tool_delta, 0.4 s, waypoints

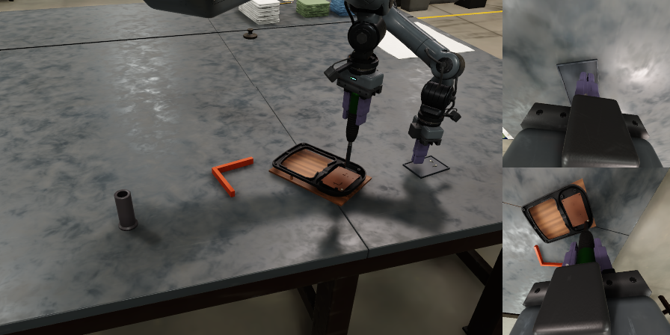R 256 513 984, 1 100 4, 65 3 -76, 31. L 499 726 1123, -4 100 0, -13 0 99, 2. Base. Camera 758, 0 56 83, 100 0 0

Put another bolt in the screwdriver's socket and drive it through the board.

R536515509516527500469 L512502479508494523498
